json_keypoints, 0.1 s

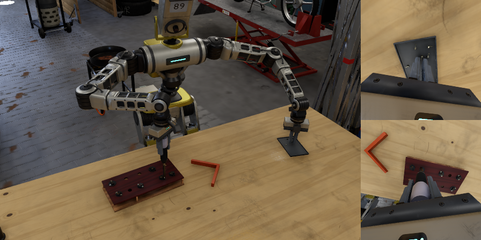R 443 -214 963, 3 1 -100, 50 -87 0, 34. L 432 476 782, 0 0 -100, 58 81 0, 7. Base. Camera 1428 -606 1794, -76 36 -55, 42 91 0
{"right": {"points": [439.4, -215.3, 1083.0, 429.2, -190.2, 963.0, 456.2, -237.0, 963.1]}, "left": {"points": [431.3, 476.2, 901.9, 439.7, 487.4, 781.9, 423.7, 465.1, 781.8]}, "base": [0.0, 0.0, 0.000]}

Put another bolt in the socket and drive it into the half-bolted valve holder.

{"right": {"points": [438.1, -216.3, 1081.9, 436.5, -205.9, 962.0, 446.5, -223.2, 962.0]}, "left": {"points": [430.2, 475.8, 898.3, 439.0, 487.6, 778.3, 422.2, 464.3, 778.2]}, "base": [0.0, 0.1, 0.000]}
